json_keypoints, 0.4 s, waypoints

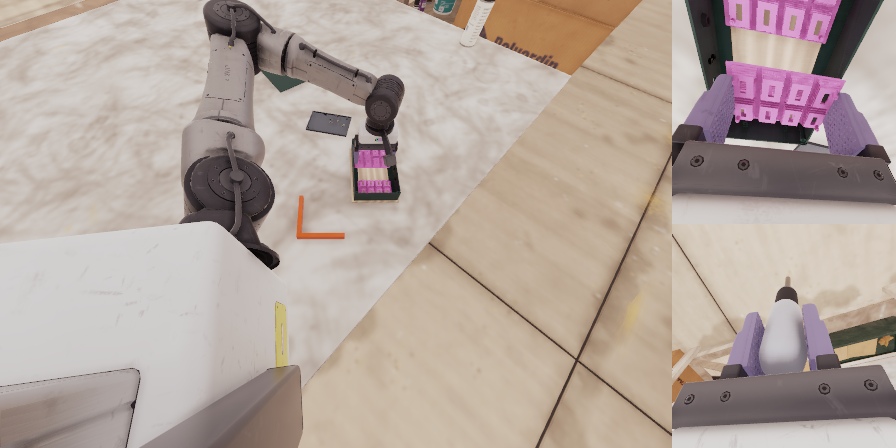R 502 -302 1104, 10 -19 -98, -88 -47 1, 34. L 327 493 845, 0 -1 -100, -99 12 0, 85. Base. Camera 167 60 1345, 5 42 -91, 99 -12 0
{"right": {"points": [490.2, -278.7, 1221.3, 526.0, -289.3, 1104.0, 478.0, -314.9, 1104.4]}, "left": {"points": [327.7, 493.6, 964.6, 275.2, 499.4, 844.9, 379.0, 486.5, 844.4]}, "base": [0.0, 0.0, 0.000]}

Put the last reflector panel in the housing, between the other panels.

{"right": {"points": [489.6, -279.5, 1222.8, 516.7, -294.8, 1105.8, 487.2, -310.5, 1105.8]}, "left": {"points": [337.5, 484.3, 929.7, 287.6, 489.5, 809.8, 386.7, 478.2, 809.6]}, "base": [0.4, -0.1, 0.000]}
